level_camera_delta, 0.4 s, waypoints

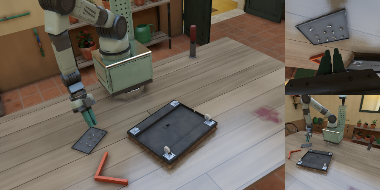R -292 785 904, 32 86 -41, 60 15 78, 11. Camera 869, -5 58 81, 100 9 0

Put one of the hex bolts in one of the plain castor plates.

R487515508509518484499
